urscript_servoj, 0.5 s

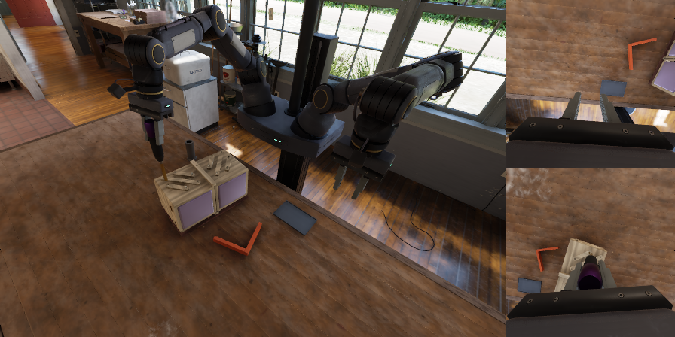R joints -21 55 -5 45 -16 75 5, 657 -55 354, 18 5 -98, 25 -97 0, 29. L joints 68 40 79 81 121 -92 -173, 452 440 343, 0 0 -100, 0 -100 0, 36. Torso joints 588. Base. Camera 899 502 725, -59 -47 -65, -65 76 5
servoj([-0.3644, 0.9661, -0.0790, 0.7802, -0.2837, 1.3168, 0.0934]) # right
rq_move(187) # right
servoj([1.1900, 0.6902, 1.3767, 1.4190, 2.1187, -1.6079, -3.0119]) # left
rq_move(172) # left
set_torso([0.588])
set_base([0.000, 0.000, 0.0000])

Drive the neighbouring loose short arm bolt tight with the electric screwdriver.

servoj([-0.3722, 0.9915, -0.0815, 0.7616, -0.2837, 1.3152, 0.1115]) # right
rq_move(210) # right
servoj([1.1916, 0.6899, 1.3774, 1.4213, 2.1190, -1.6059, -3.0103]) # left
set_base([0.000, 0.000, -0.0001])
